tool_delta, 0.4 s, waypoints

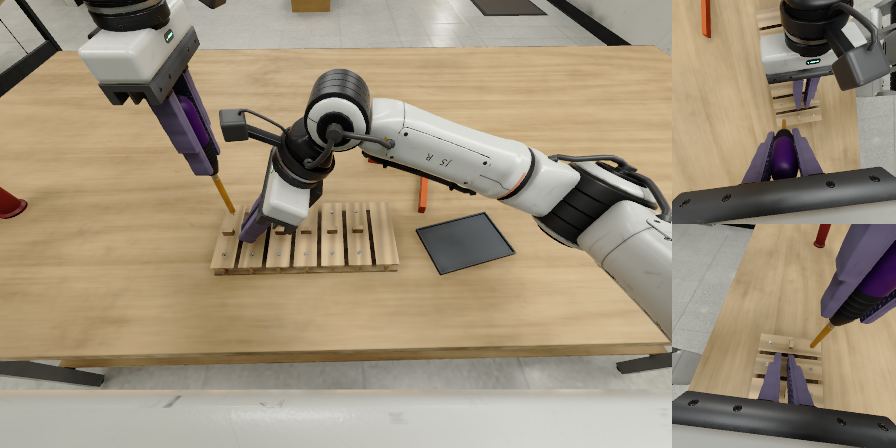R -142 372 250, -56 83 0, 0 0 100, 11. L -187 263 304, 0 100 0, 0 0 -100, 31. Base. Camera 429, 0 82 58, 100 0 0

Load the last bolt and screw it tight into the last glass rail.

R499500501500500500499 L500501502500500500469 B500500500
